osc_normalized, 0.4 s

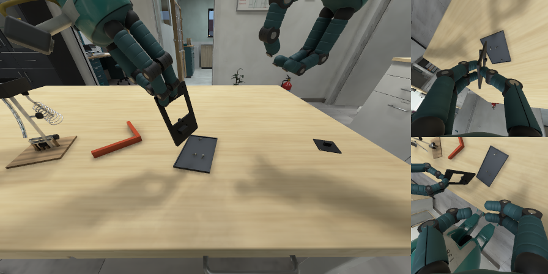R 431 -105 244, -3 55 -83, 35 -77 -52, 20, tips 0 -21 130, 12 16 131, -12 17 131. L 420 69 200, 13 -48 -87, 66 69 -28, 0, tips 0 8 145, 12 -8 146, -12 -7 147. Base. Head 0 35. Camera 195 0 271, 82 0 -58, 0 -100 0

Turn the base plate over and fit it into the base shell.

[-0.001, 0.457, -0.097, 0.295, 0.156, -0.179, 0.82, 0.000, 0.023, -0.014, 0.000, -0.031, -0.012, 0.000, -0.033, -0.013, 0.025, 0.345, 0.117, -0.063, 0.399, 0.500, 1.00, 0.000, 0.000, 0.000, 0.000, 0.000, 0.000, 0.000, 0.000, 0.000, 0.000, 0.000, 0.000, 0.000, 0.000]
